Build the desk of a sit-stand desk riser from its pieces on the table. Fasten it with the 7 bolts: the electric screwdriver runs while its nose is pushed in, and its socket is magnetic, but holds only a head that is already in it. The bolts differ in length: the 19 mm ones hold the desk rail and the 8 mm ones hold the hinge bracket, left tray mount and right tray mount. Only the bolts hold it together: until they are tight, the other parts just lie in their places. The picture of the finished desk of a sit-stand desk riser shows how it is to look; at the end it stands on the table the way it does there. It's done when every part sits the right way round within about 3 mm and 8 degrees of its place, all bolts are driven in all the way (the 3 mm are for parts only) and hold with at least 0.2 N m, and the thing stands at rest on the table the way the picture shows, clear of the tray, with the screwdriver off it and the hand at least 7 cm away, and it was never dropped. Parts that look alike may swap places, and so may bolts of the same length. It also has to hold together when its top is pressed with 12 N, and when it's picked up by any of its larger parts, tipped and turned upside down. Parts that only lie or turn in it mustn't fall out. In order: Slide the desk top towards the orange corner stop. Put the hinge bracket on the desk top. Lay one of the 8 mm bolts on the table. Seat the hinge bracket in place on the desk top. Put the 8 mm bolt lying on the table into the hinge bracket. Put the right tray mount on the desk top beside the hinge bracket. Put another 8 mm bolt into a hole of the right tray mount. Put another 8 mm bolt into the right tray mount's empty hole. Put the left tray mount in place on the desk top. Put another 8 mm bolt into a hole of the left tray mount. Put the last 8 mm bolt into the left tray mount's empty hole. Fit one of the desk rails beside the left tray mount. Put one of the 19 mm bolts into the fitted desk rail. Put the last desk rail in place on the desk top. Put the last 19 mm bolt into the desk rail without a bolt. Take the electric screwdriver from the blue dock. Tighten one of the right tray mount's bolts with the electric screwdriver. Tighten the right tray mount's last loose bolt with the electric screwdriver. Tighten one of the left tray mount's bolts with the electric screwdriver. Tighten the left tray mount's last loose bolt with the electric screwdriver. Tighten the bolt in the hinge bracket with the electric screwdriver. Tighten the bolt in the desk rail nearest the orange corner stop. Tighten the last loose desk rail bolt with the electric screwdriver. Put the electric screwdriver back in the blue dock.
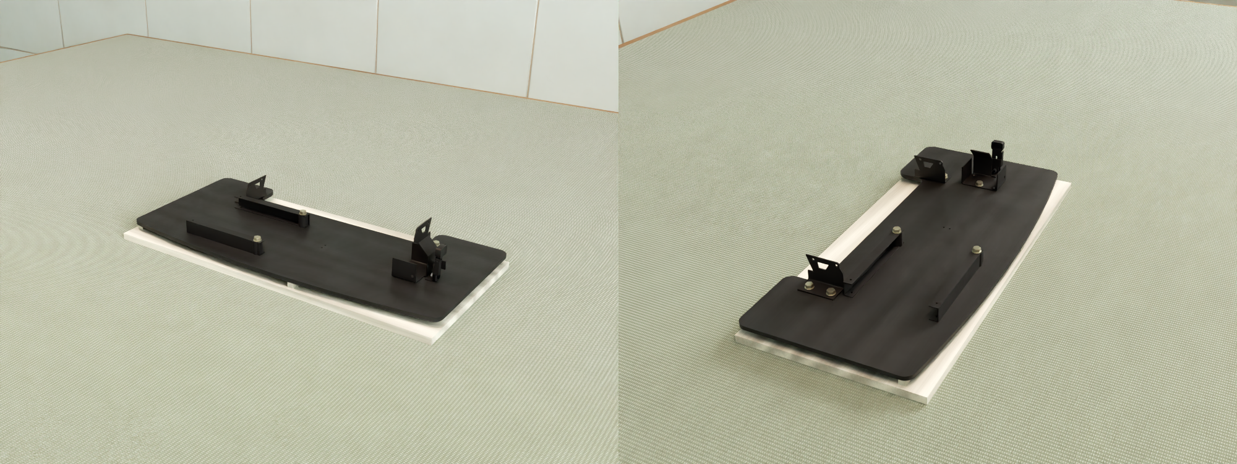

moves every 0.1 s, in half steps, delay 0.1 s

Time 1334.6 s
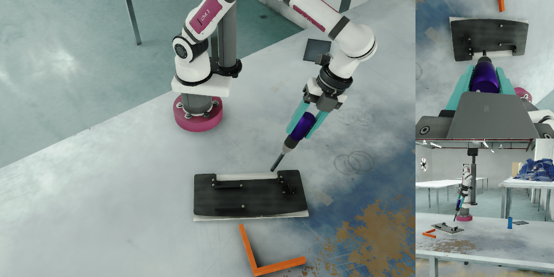C549 R548659387466594492406467510037

R584484550492512489500
R581486552493512487500
R578488558495512488500
R575486563495510488500
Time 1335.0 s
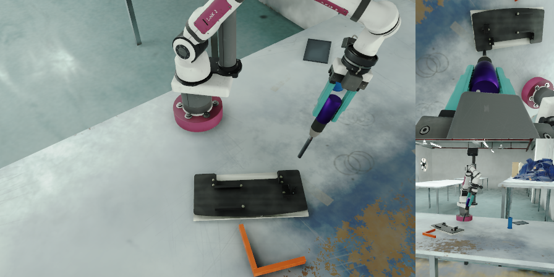C549 R567655399473596488405476521037

R572486568495510488500
R570486571497512489500
R568486575497512489500
R564486582500512488500
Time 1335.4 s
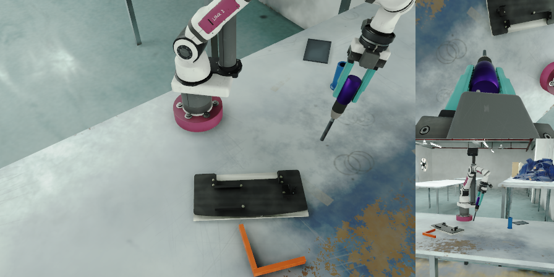C549 R580653411478597487406482528037

R559486586500512488500
R556488589500512488500
R551486593501512489500
R546486597504512489500
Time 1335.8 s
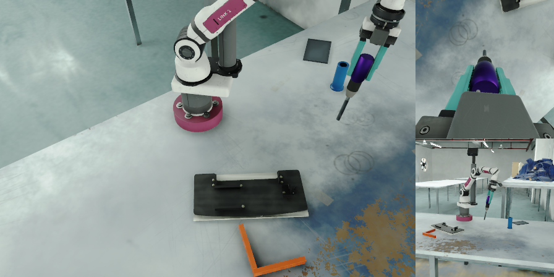C549 R592650428484598488408490537037

R543486600504510489500
R537486601503510490500
R533486604505512491500
R531486607505512491500
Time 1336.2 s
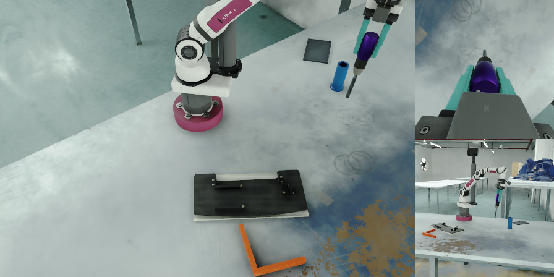C549 R602647452491599491411496545037

R524488608506510490500
R514488609508510491500
R507496605508510493500
R504508594507510495500
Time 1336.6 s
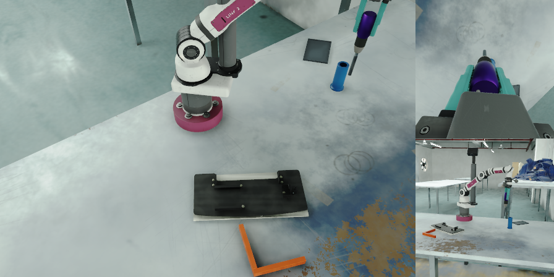C549 R606645474496600495414499551037

R502512574506508497500
R500508548
R500502528504502497500
hold
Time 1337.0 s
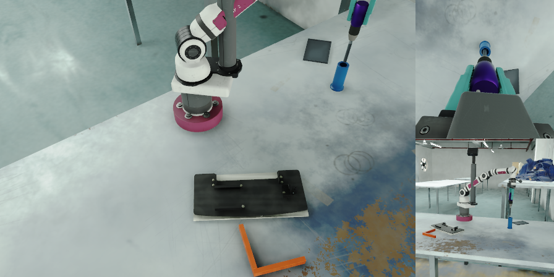C549 R606647487498600498417499555037

hold
hold
hold
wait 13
R498502499
